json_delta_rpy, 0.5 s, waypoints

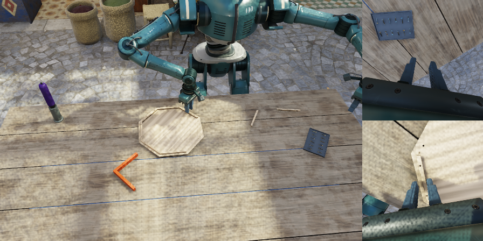R 301 -218 40, 1 1 -100, 74 -68 0, 20. L 492 487 184, 0 0 -100, -64 77 0, 30. Base. Camera 1288 -352 1064, -66 6 -75, 9 100 0

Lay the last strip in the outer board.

{"right": {"position": {"x": 16.6, "y": 94.7, "z": 21.8}, "rotation": {"roll": -0.3, "pitch": 0.0, "yaw": 28.7}, "grip": 0.31}, "left": {"position": {"x": 0.2, "y": 0.2, "z": -0.3}}, "base": {"forward": 0.0, "left": 0.2, "turn_left": 0.0}}
